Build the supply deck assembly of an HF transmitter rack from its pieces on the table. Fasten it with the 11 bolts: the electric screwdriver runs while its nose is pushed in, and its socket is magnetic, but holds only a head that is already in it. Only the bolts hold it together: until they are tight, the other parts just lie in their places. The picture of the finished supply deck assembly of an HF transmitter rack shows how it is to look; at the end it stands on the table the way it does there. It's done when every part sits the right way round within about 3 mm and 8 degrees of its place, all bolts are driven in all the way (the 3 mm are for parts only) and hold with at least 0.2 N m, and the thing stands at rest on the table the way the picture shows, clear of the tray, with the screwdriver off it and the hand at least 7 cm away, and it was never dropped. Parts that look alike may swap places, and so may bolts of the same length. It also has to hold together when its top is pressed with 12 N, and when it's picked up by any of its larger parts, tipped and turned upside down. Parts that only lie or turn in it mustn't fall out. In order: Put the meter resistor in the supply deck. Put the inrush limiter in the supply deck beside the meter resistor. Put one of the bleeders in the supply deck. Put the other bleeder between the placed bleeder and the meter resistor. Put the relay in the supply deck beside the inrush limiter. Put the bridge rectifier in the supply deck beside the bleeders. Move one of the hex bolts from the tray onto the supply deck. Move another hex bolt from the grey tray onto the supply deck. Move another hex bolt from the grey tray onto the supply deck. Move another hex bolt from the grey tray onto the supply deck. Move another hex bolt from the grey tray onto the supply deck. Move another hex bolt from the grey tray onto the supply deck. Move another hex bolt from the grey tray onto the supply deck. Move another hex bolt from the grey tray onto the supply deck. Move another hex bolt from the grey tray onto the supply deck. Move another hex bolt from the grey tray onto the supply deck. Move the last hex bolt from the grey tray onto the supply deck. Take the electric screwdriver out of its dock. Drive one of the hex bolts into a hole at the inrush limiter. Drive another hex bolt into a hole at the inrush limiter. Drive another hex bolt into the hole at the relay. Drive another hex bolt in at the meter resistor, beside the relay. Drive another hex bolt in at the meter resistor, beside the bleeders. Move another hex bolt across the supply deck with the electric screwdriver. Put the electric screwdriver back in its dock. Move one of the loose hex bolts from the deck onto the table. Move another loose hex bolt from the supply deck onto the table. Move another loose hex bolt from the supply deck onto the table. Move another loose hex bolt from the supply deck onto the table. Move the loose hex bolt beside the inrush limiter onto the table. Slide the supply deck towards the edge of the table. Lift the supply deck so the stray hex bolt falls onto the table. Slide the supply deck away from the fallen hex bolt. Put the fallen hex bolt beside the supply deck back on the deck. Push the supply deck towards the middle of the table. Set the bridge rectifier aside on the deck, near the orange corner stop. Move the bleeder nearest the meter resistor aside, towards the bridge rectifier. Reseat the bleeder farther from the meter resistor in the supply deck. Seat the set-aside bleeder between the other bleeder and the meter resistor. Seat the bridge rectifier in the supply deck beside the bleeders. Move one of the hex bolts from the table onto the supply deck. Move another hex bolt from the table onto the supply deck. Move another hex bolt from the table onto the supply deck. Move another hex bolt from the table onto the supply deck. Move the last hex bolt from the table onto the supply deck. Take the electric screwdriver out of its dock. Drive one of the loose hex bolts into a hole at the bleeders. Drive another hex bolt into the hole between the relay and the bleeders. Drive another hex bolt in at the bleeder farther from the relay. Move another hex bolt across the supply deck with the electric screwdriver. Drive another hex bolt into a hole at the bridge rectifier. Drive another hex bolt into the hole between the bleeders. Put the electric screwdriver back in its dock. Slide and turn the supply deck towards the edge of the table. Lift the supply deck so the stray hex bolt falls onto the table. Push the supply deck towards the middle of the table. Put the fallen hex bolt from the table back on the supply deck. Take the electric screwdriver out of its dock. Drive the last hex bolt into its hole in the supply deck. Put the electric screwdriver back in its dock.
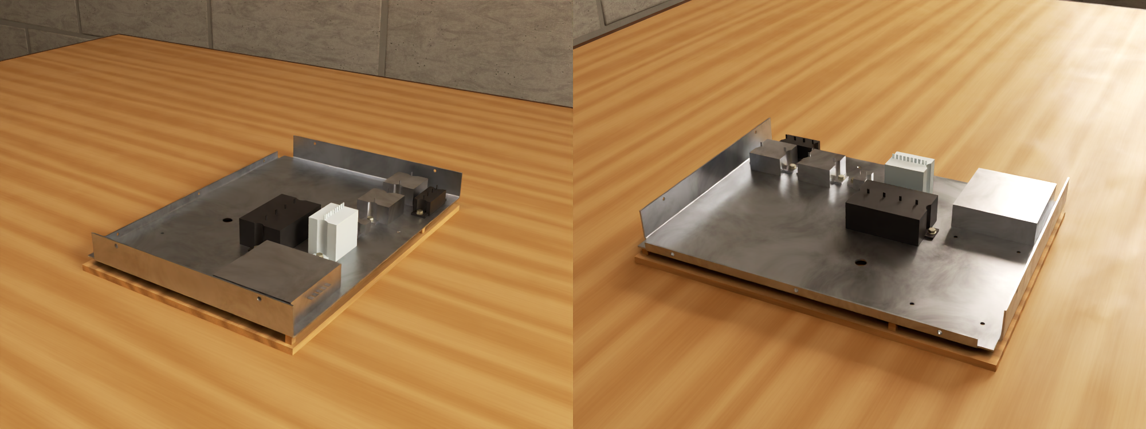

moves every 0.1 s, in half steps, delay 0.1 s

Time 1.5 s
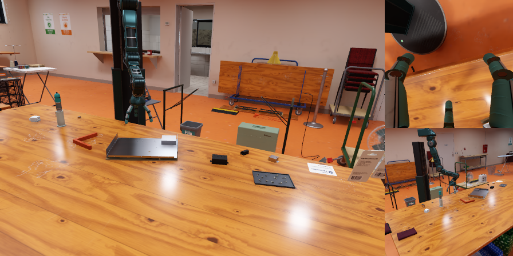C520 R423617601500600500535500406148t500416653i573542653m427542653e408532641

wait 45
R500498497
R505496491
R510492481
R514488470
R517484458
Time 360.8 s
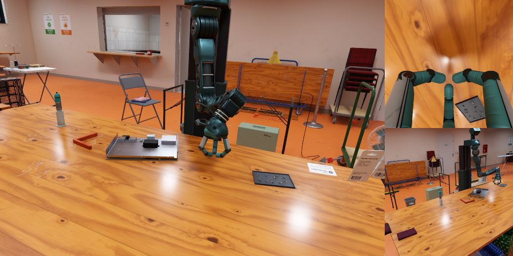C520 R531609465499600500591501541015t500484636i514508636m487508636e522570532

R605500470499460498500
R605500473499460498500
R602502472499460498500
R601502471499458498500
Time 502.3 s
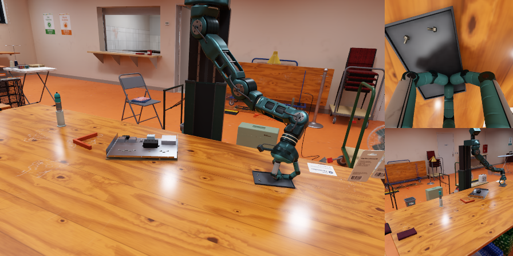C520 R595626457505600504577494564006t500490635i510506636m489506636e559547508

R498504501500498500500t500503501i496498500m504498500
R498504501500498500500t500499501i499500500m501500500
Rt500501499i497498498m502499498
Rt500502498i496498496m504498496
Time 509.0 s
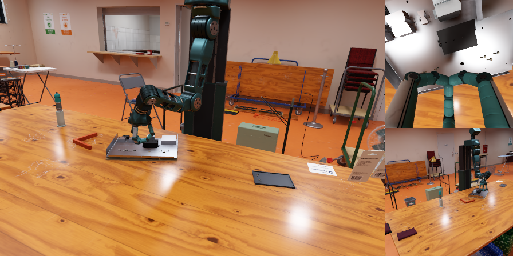C520 R448612497501600500571499430000t500492635i507504636m492505636e502570534

R497506500
hold
hold
R500500500
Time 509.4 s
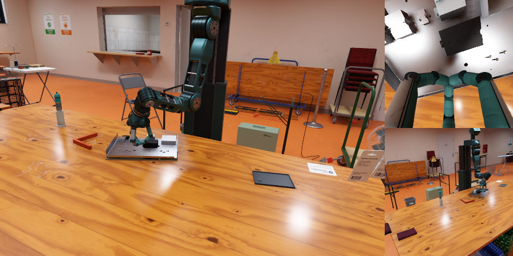C520 R447614497500600500570500429000t500492635i507504636m492505636e501569533

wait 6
R500502500
R499508498
R499516498
R499522498
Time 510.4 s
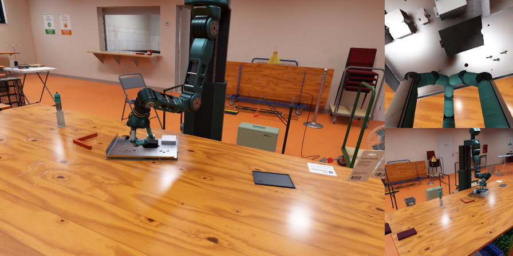C520 R446615497500600500570500429000t500492635i507504636m492505636e501569533

R502528499
R502530499
R502528499
R502520499
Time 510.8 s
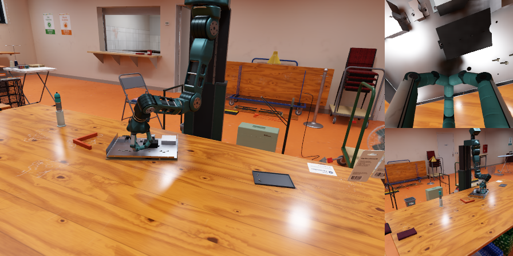C520 R446621497500600500570500429000t500492635i507504636m492505636e502570534

R500512500
R501506502
Rt500501500i498499499m502499499
Rt500499501i501500500m500500501
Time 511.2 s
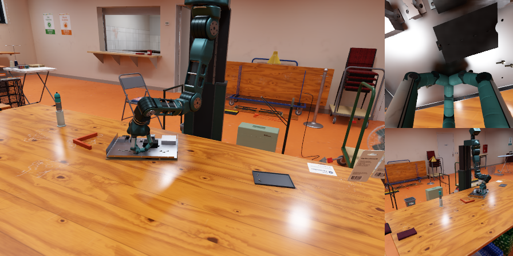C520 R447623497500600500570500429000t500492635i507504636m492505636e502570534

Rt500494501i505503500m496503500
Rt500492501i506504500m494503500
hold
hold
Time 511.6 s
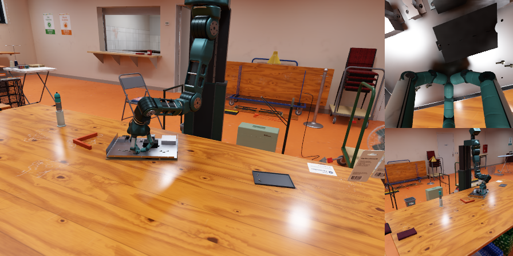C520 R447623497500600500570500429011t500486636i512507636m488507636e502570534

hold
Rt500499500
hold
hold
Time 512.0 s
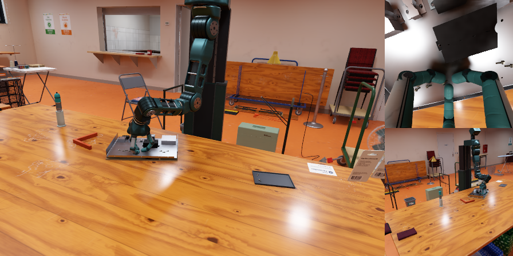C520 R447623497500600500570500429015t500484636i513508636m486508636e502570534

hold
hold
hold
hold
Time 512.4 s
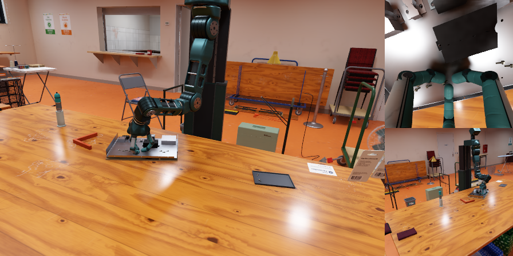C520 R447623497500600500570500429015t500484636i513508636m486508636e502570534

hold
hold
R500498500
R498494501
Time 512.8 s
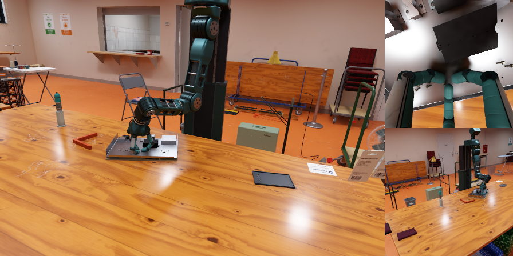C520 R447623497500600500570500429015t500484636i513508636m486508636e502570534

R498484501
R500472500
R504458499
R506446498500498500500
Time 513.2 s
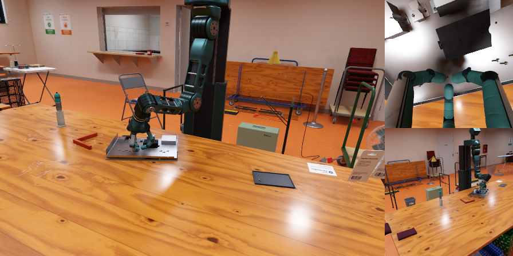C520 R447619497500600500570500429015t500484636i513508636m486508636e502570534

R519446495500492500500
R537456488500484500500
R561470483502474499500
R581482479502468499500
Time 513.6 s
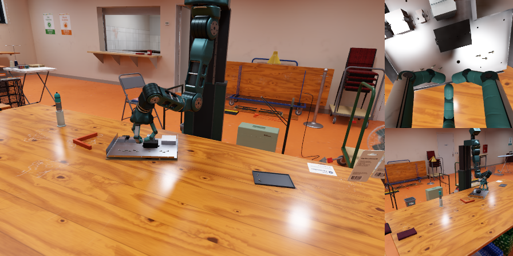C520 R452608495500600500576500434015t500484636i513508636m486508636e503570534

R597490476500462500500
R603498474500458500500
R605504470500458497500
R602506467500458497500
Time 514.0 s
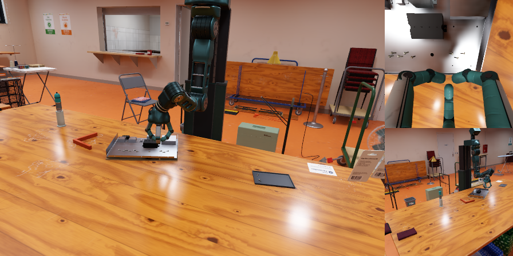C520 R473607490499600501591501458015t500484636i513508636m486508636e511571539

R603506464499458498500
R606506461499456498500
R607506463500458497500
R606506464500458497500
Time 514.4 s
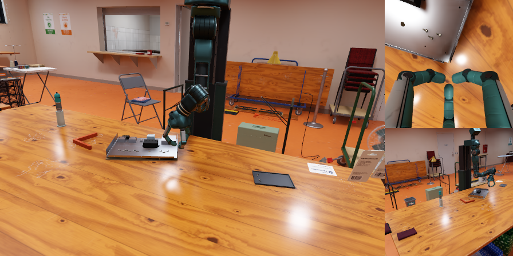C520 R494608482499600501599502488015t500484636i513508636m486508636e514572542

R601504465500458497500
R598502468499456498500
R599502469499456498500
R603502471500458497500
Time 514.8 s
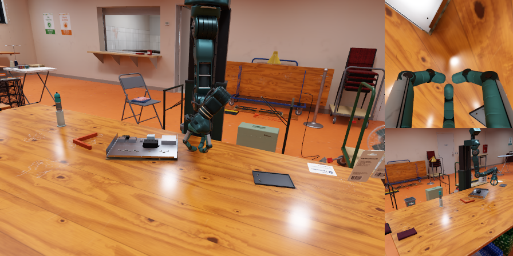C520 R516608475498600501598502519015t500484636i513508636m486508636e517571540

R608500470500458497500
R609500469500458497500
R605500470500456497500
R599500472500456497500
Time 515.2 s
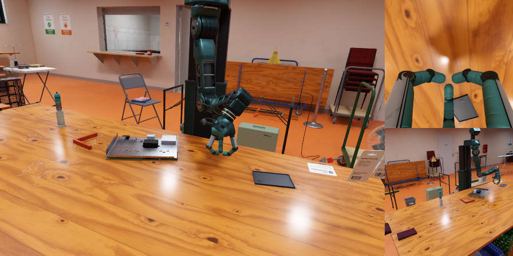C520 R538608469498600501588501548015t500484636i513508636m486508636e523570534

R598502471499458498500
R600504467499460498500
R592504467499462498500
R579502473500468497500
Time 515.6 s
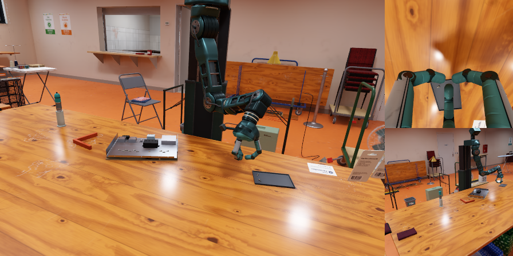C520 R559609462498600501569501573015t500484636i513508636m486508636e531567527

R559502480500476497500
R543500485499484498500
R525500492499490498500
hold
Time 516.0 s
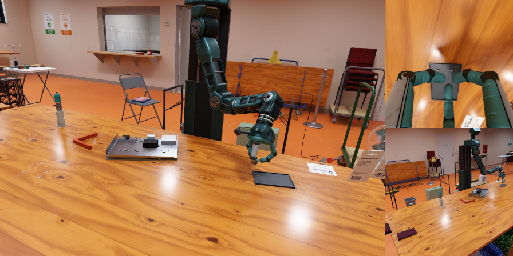C520 R571609458499600500556500583015t500484636i513508636m486508636e538564522

hold
hold
hold
hold
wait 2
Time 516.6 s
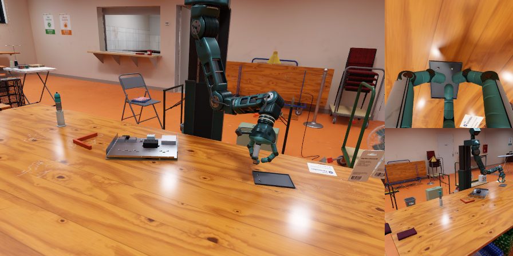C520 R571609458499600500555500583015t500484636i513508636m486508636e538564522

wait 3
R502506499498502501500
R502514499500504503500
R502524499501506504500
R502532499501506504500
R501540502499508506500
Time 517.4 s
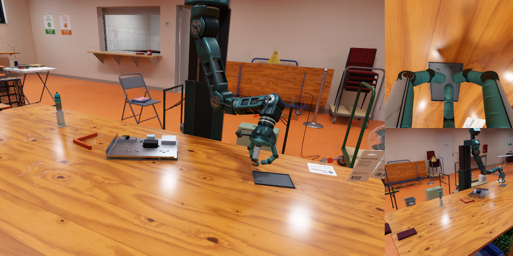C520 R571612458498600500557501582015t500484636i513508636m486508636e539564521

R501546502501508507500
R500542500499506506500
R502534499500504503500
R502526499
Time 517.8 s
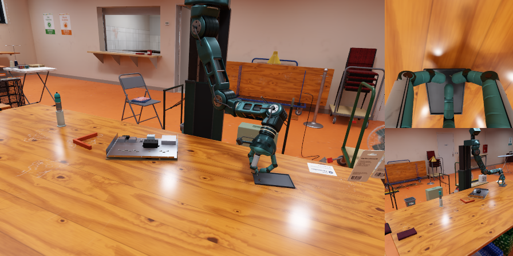C520 R571621458493600501561503579015t500484636i513508636m486508636e541563520

R502518499
R501512502
R501508502
Rt500500501
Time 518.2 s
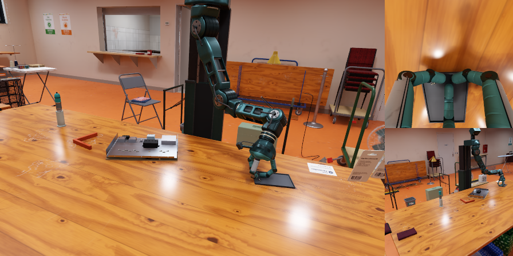C520 R572625458493600501562504578015t500484636i513508636m486508636e542562520

R501508502t500502501i498499501m502499500
Rt500504501i497498501m504498500
R500508503t500504501
R498504501501498502500t500504500i496498500m504498500
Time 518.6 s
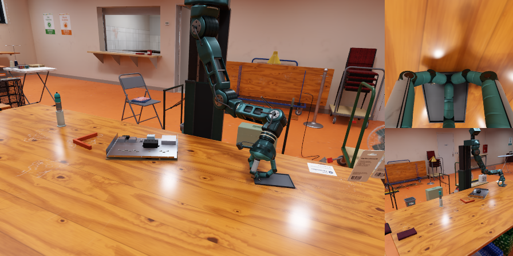C520 R572626458493600501562504578011t500486636i512507636m488507636e542562520

R498498501501496502500t500504500i496498500m503498501
Rt500504500i496498500m503498501
R498504501500498500500t500504500i496498500m504498500
R500506500t500500499i499500500m501500500
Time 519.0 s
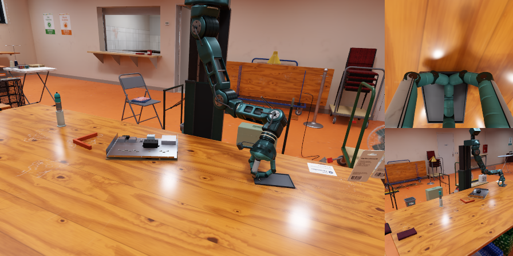C520 R572626458492600501561504579001t500491636i508504637m492505636e542562520

Rt500502498i497498497m503498498
R497500500i496497496m504498497
R497504500t500503498
hold
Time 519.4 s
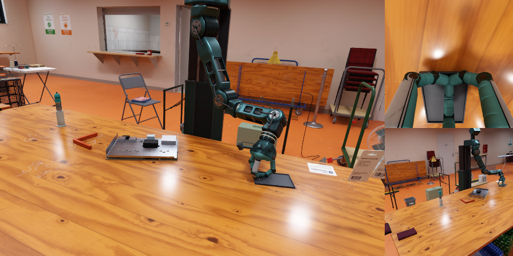C520 R572626458492600501560504580000t500492636i507504636m493504636e542562520

R500504500
hold
R500502500
R500498503
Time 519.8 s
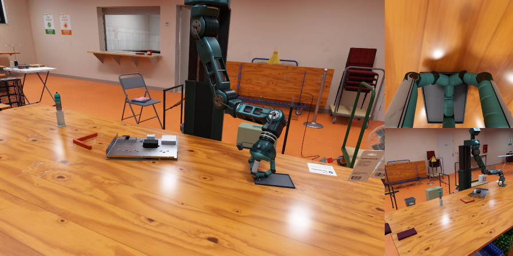C520 R572626458492600501560504580000t500492636i507504636m493504636e542562520

R500486503499500498500
R498472501500500497500
R498458501501500494500
R501448502499500493500
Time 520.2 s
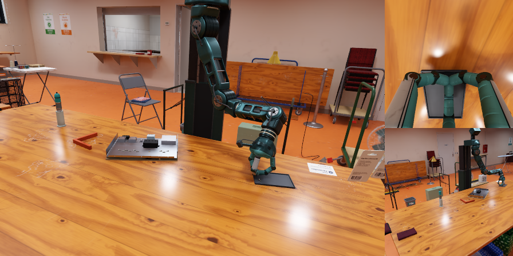C520 R572622458494600501560503580000t500492636i507504636m493504636e541563521

R501446502499500493500
R500452500499502496500
R497466500500502497500
R497480500500500497500
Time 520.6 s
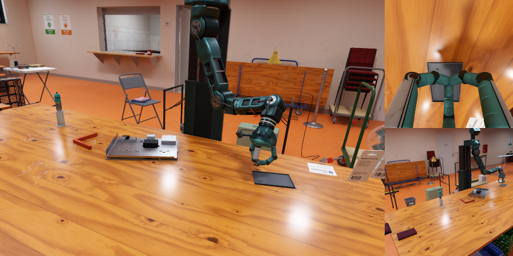C520 R572611459498600500561501579000t500492636i507504636m493504636e540564521

R497490500
hold
R500500500
hold
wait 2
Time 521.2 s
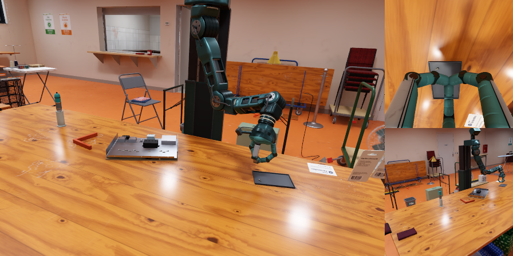C520 R572610459499600500561500579000t500492636i507504636m493504636e539564521

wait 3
R497500500
R488500505500504500500
R474500509500506500500
R454498517500510500500
R435498525500514500500
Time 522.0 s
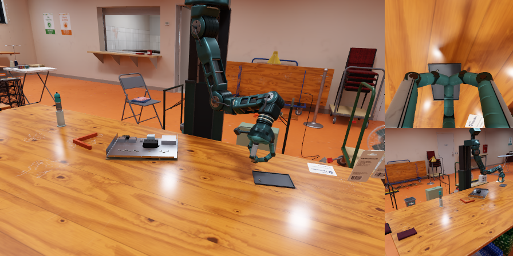C520 R569610460499600500563500578000t500492636i507504636m493504636e538565522

R419500534500520500500
R409502537500522500500
R406504537500524500500
R404504535501524502500
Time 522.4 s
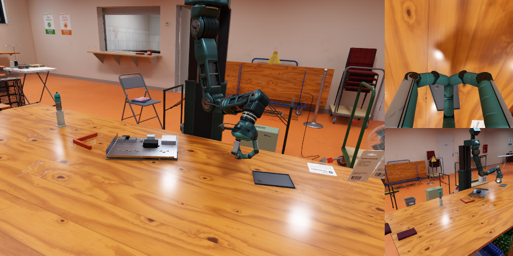C520 R553610466500600500572500569000t500492636i507504636m493504636e528569530

R402502535501522502500
R399500535501522502500
R400500533501524502500
R401500531500524503500
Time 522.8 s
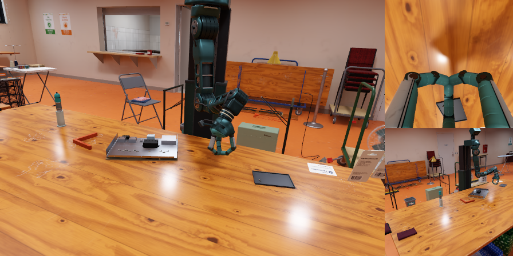C520 R532610474500600500583500556000t500492636i507504636m493504636e519571540

R402500532498522501500
R402500535500522500500
R403500537501524502500
R403500537500524503500
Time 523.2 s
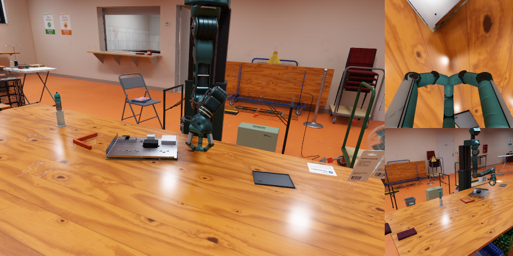C520 R511610481501600500591499541000t500492636i507504636m493504636e515572550

R401498538500522503500
R400496539500522503500
R399494538500524503500
R399498535501524502500
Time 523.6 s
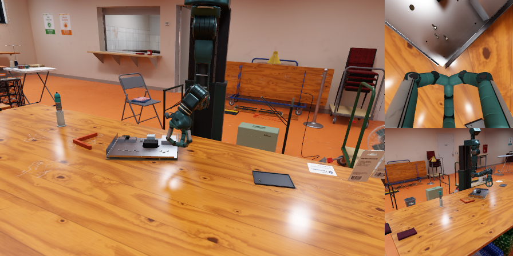C520 R491609489500600500597500525000t500492636i507504636m493504636e516572556

R406506528501520502500
R418512524500518503500
R437516518500514503500
R455518511501510502500
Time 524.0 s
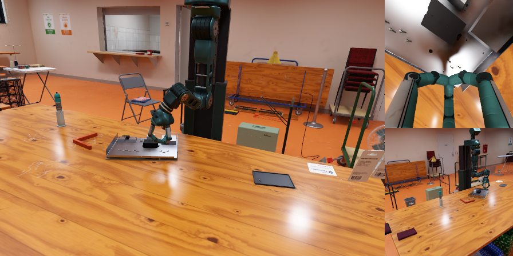C520 R471610496501600500600499510000t500492636i507504636m493504636e518572554

R475516505
R490512500500502503500
hold
hold
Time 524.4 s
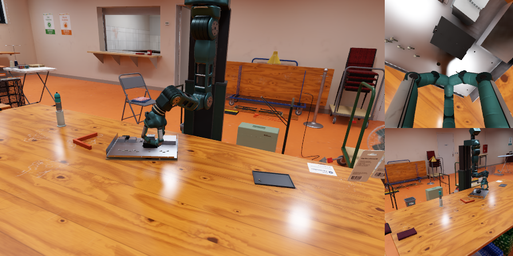C520 R465614498500600500600500505000t500492636i507504636m493504636e517572553

R500500500
hold
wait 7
R500502500
R499506498
